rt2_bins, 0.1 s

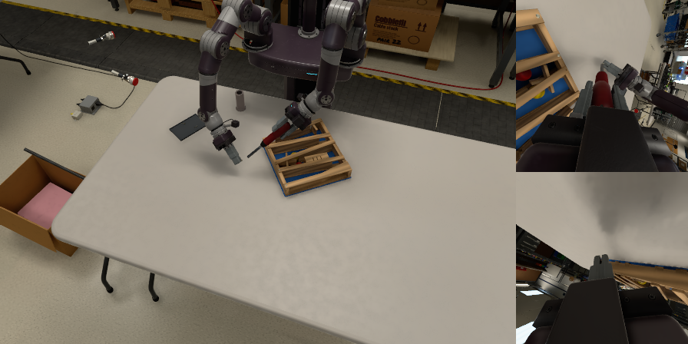R 492 -142 67, 38 64 -67, -87 0 -49, 2. L 420 13 207, 38 -64 -67, 0 -72 69, 34. Base. Camera 1487 335 1372, -58 -23 -78, -32 95 -4

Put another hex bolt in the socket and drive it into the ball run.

0 128 128 128 128 128 128 255 128 128 128 128 128 128 188 128 128 128
